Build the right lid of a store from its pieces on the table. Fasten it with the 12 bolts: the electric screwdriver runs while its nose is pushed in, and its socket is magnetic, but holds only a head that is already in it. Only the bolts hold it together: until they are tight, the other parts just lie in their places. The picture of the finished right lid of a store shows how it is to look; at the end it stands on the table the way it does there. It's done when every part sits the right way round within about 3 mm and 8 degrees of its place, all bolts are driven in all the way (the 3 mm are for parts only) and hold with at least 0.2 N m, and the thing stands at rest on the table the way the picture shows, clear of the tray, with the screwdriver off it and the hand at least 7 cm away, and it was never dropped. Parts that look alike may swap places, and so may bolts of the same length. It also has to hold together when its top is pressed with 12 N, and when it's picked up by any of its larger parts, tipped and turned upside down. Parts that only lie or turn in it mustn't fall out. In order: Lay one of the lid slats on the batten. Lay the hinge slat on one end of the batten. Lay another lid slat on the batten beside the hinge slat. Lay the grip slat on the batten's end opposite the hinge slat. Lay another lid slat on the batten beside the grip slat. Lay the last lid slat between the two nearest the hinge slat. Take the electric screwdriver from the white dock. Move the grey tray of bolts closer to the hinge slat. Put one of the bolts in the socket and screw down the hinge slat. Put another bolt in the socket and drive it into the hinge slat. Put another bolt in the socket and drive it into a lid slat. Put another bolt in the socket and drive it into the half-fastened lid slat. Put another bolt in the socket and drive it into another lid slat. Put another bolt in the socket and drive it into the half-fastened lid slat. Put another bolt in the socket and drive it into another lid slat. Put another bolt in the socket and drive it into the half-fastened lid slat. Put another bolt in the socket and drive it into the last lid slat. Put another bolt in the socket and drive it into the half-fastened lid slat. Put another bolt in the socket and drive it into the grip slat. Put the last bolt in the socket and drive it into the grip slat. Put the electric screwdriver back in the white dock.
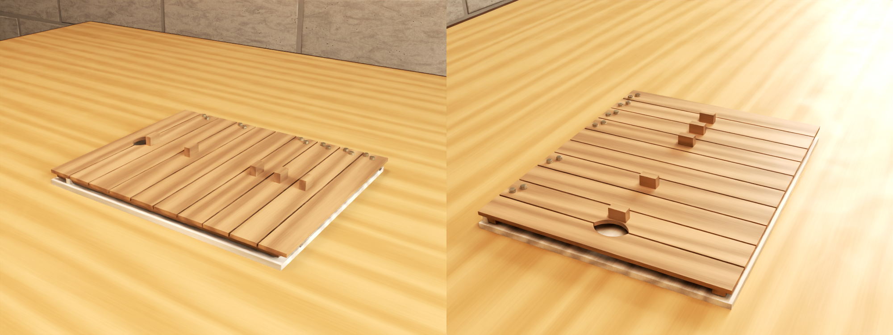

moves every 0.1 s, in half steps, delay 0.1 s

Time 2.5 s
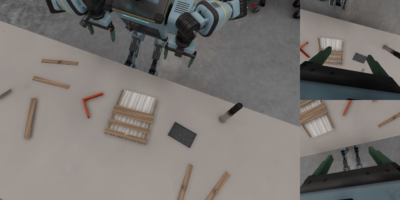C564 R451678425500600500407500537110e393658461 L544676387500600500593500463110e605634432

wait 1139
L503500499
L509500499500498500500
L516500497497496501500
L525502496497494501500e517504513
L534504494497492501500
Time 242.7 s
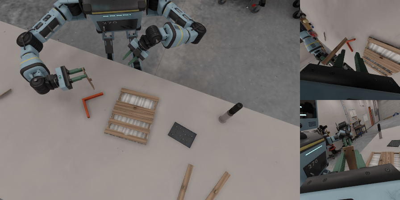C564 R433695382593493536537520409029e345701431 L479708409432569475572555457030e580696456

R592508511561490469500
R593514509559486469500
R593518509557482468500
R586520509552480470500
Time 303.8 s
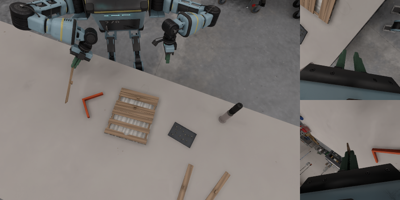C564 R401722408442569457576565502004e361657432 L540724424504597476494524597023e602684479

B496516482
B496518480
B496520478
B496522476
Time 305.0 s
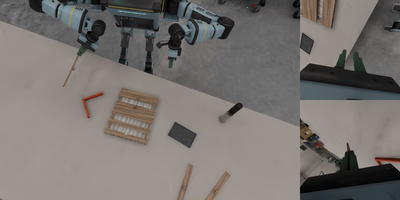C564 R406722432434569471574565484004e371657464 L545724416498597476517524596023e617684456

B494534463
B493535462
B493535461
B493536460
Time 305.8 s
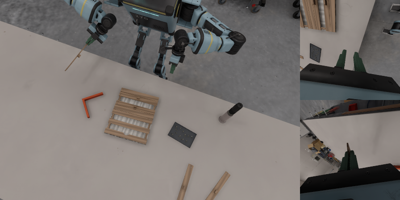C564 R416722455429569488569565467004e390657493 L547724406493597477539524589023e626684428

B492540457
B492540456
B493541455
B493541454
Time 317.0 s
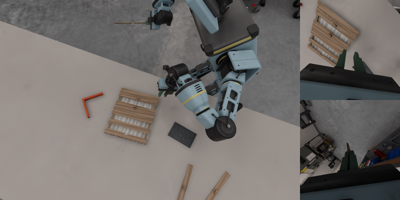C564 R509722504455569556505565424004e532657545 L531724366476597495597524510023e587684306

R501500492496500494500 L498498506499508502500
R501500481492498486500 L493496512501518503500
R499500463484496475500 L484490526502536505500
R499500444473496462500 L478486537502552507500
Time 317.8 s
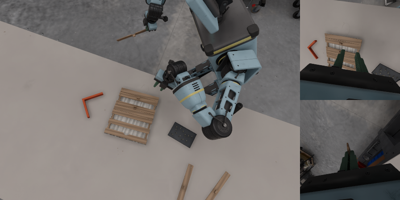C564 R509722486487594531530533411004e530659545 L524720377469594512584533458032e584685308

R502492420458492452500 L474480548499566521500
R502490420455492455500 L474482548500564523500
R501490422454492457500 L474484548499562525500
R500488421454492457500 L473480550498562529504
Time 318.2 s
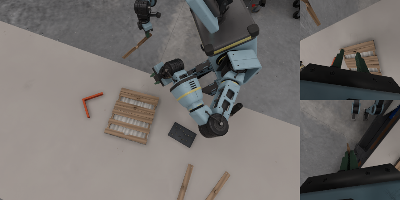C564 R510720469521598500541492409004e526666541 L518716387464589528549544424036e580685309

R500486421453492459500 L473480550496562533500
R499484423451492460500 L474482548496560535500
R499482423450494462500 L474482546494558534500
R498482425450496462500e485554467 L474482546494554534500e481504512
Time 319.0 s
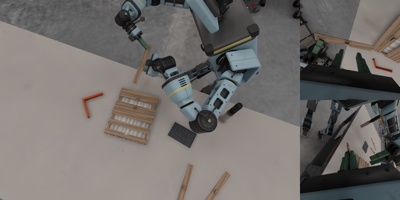C564 R510712437568553449522419446004e519688527 L507712406459575551468541415040e571689315

R500494487490500492500 L493512508
L499504504
R501502498500500500500
R500502500
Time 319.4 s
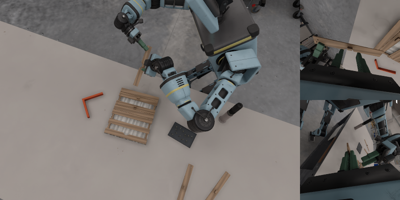C564 R509711434570545445518414452004e518692525 L505714408459575552467541415040e569691317

hold
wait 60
L500502500
L497506503
L495512509
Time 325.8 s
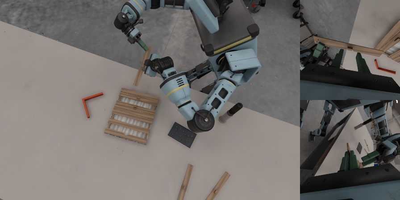C564 R509711434570546445518414451004e518692525 L505714408459575552467541415040e569691317

L490520515
L487524519
L489520517
L491514512
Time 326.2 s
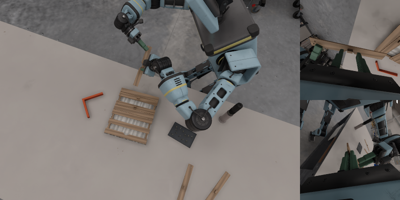C564 R509711434570546446518414451004e518692525 L503718411459575552467541415040e567693319

hold
hold
L500500500
L500500500500500500460
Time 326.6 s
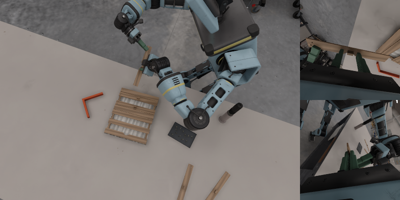C564 R509711434570546445518414451004e518692524 L502720412459575552467541415040e565694320

hold
hold
hold
hold
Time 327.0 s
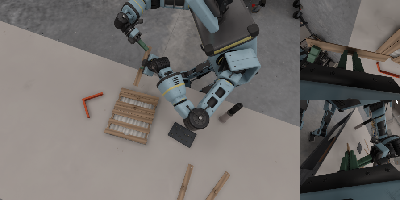C564 R509711434570546446518414452004e518692525 L502720412459575552467541415016e565694320

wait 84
R500500500500500500524
L497504490501496498500
L495508479498490493500
R494496504 L489516455497480486500
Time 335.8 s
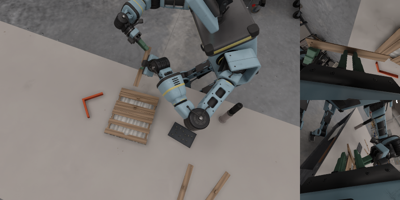C564 R509711434570546446518414452028e518692525 L502721411459575551469541414016e566694320

R486490510 L482522434495470479500e514488486
R475484523 L476528414493462474500
R466480534504502501500 L475530401492456469500
R467482549512506509500 L474534397490454469500
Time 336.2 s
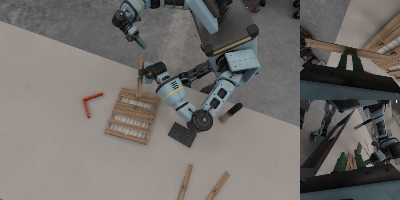C564 R505709438570546446518415451028e518692524 L498726396461584538497541409016e568693317

R479496563522510517500 L475536395490452471500
R495512577531518525500e525454577 L475534395488450474500e506490496
R510528587542524531500 L477532395487448478500
R517534592546528536500 L475532395486448480500
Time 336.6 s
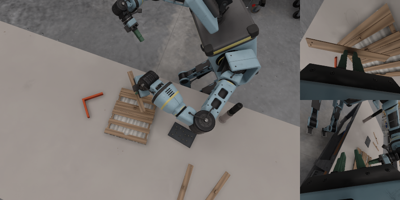C564 R502709452557565449523428434028e521685534 L493733373470593519539531413016e570692316

R518536594545530538500 L475534395485448482500
R518530594544532538500 L475532395485448484500
R518530596541534539500 L475530395481446487500e485494512
R518528596538534542500 L473530394480446490500
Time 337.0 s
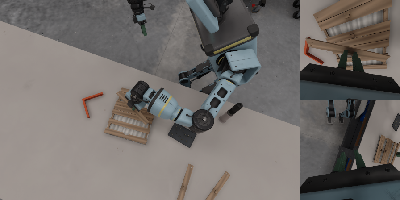C564 R506717472524591466520461410028e532676554 L488740350479598499573515433016e569692317

R519526597536534541500 L473528396481448493500
R518524590532532540500 L478530409483454494500
R515520580529528536500 L481528425483460494500
R510516559522522527500 L487530450488472498500
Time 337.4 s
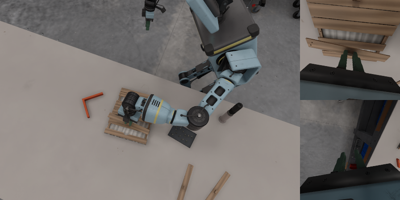C564 R509722493488599488504489401028e545673569 L483747329490598481593502463016e565692320

R506510536513514518500e522498517 L491534473494486500500
R504504517505506508500 L496534488e493508506
R502500505 L499528497498500499500
L497516501
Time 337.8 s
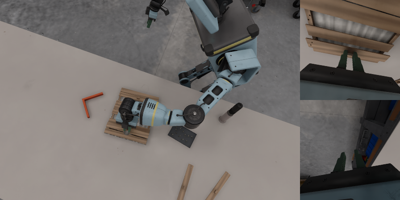C564 R511724499475597497496496400028e550673573 L482753323493597475596500473016e561694323

L499514502500500500500
hold
hold
hold
hold
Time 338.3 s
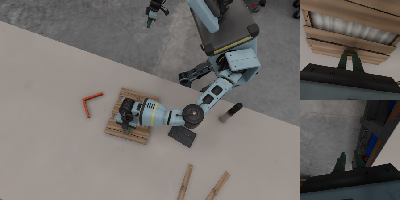C564 R511724500476597498496497400028e550672573 L482755323493597475596500473016e561695324

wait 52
L500502500
hold
L500504500
L500504500
L500506500
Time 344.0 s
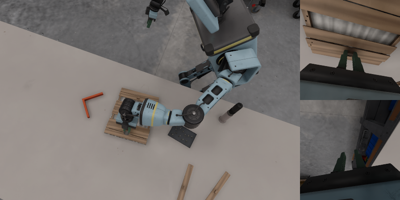C564 R511724500476597498496497400028e550672573 L482756323493597475596500473016e561695324

L500506500
L500506500
L500504500
L500504500
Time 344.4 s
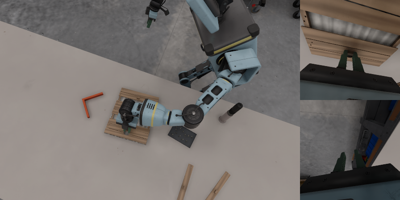C564 R511724500476597498496497400028e550672573 L482757323493597475596500473016e561696324

hold
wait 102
L500504500500500500517
hold
hold
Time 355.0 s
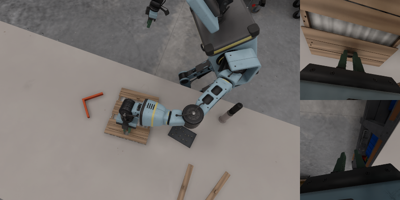C564 R511724500476597498496496400028e550672573 L482757323493597475596500473025e561696324

hold
hold
L500492500
L501480498
L510466491501504498500
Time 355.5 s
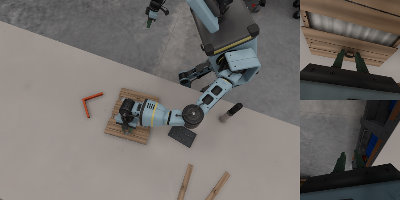C564 R511724499476597498496497400028e550672573 L482757323493597475596500473033e561696324

L521458482501512496500
L540468462502526494500
L560488441503538491500
L573500431504542489500
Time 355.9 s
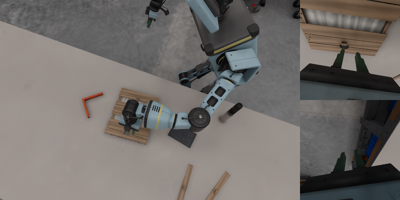C564 R510724500476597497496496400028e550672573 L488749317493597477592497460033e566693319

L573500429504544489500e573488453
L573500429504546489500
L575500430504546489500
L576502428504546489500
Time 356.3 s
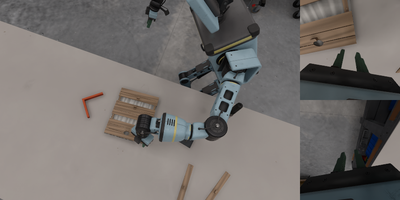C564 R511724500476597497496496400028e550672573 L504750302494598483573492432033e583691308

L574502427504546489500
L574502427503546491500
L574502427505548491500
L574500427505548491500
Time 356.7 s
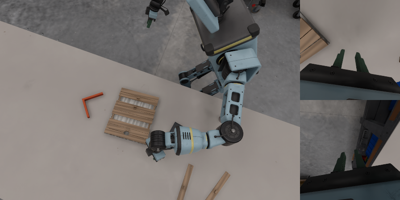C564 R511724500476597497496496400028e550672573 L521750287496599488544491411033e598690303

L574500427505546493500
L573500429505546493500
L574500427505548493500
L573500429506548496500
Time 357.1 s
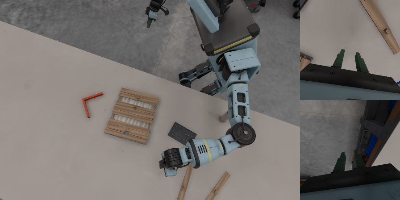C564 R511724500476597497496496400028e550672573 L537750271498600493510494401033e610689301

L573500429506548496500
L573500431504546495500
L569500434504544495500
L556506446503536497500
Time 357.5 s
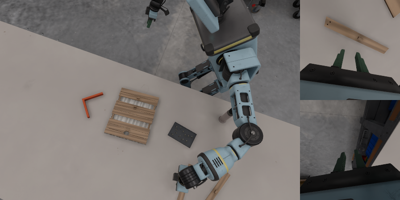C564 R511724499476597497496496400028e550672573 L553750256499600498476498403033e617688300

L540516462503526497500
L523524479501514498500
L507526492500506500500
L501518498
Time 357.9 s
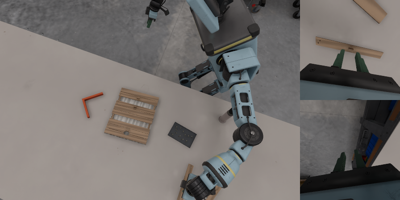C564 R511724499476597498496496400028e550672573 L561754249500600501460501408033e618689300

hold
hold
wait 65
L500502500
L500506500
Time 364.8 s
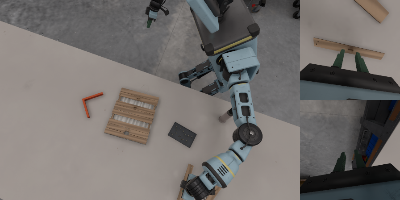C564 R511724500476597498496497400028e550672573 L560755249500600501460500408033e617689300

L500514500
L499524497
L499528497
L498522499498500499500
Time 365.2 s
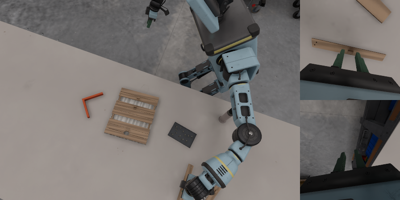C564 R511724500476597498496496400028e550672573 L560758249500600501460500408033e617690300

L500514500
L500506500
hold
L500500500500500500466
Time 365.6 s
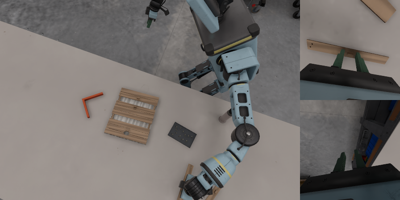C564 R511724500476597498496496400028e550672573 L560761249500600500460500408033e616691300

hold
hold
L500500500
hold
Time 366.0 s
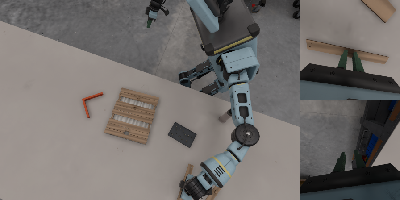C564 R511724500476597498496496400028e550672573 L560762249500600500460500408016e616691300

L500492500
L500482500
L500466500
L500452500
L500454500
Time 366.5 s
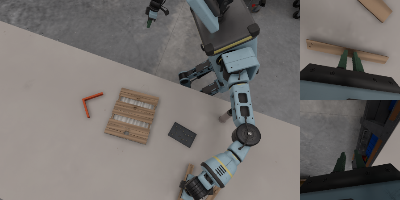C564 R511724499476597498496497400028e550672573 L560758249500600500460500408016e617690300

L499466502
L500482500
L500494500
hold
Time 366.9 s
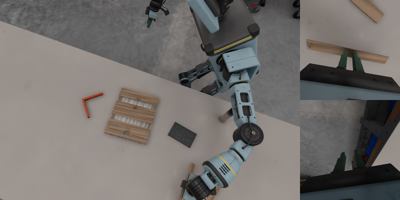C564 R511724500476597498496497400028e550672573 L560750249500600500460500408016e618688300

hold
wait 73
L499500502
L492500510500496500500
L482500521500488500500
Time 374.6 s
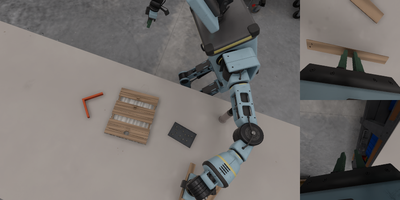C564 R511724499476597498496497400028e550672573 L560750250500600500460500408016e618688300

L468498541500478500500
L454498560500468500500
L442500575500460500500
L435500583502456501500
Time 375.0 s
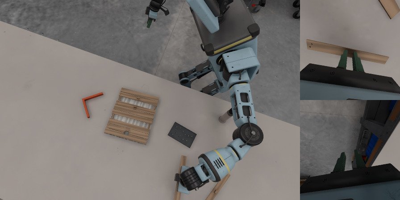C564 R511724500476597498496497400028e550672573 L552750259501600499478499402016e618688300

L432498586502454501500
L433498584500454500500
L433500584500454500500e457504505
L433500584502454501500
